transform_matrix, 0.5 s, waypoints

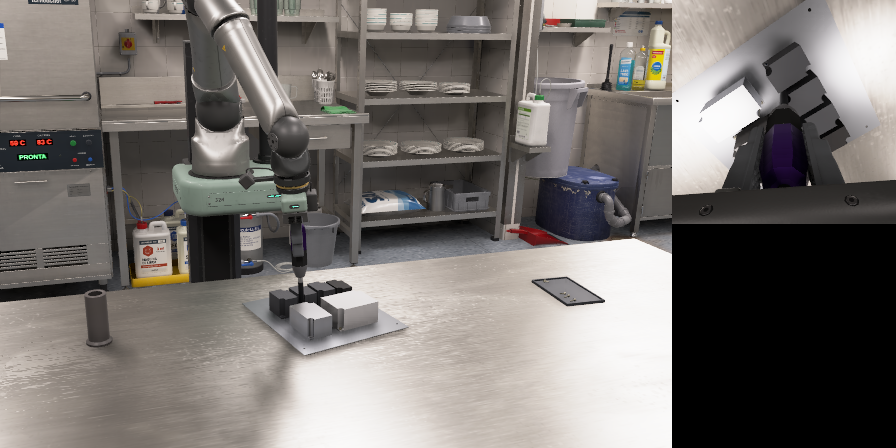R 509 69 160, -8 10 -99, -97 24 10, 31. Base. Camera 1755 -285 595, -90 31 -29, 32 95 2
matrix: -0.246 -0.966 -0.082 0.509 -0.966 0.238 0.102 0.069 -0.079 0.104 -0.991 0.160; gripper: 0.031
base: 0.000 0.000 0.000

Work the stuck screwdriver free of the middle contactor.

matrix: -0.245 -0.965 -0.090 0.509 -0.967 0.237 0.093 0.069 -0.069 0.110 -0.992 0.162; gripper: 0.000
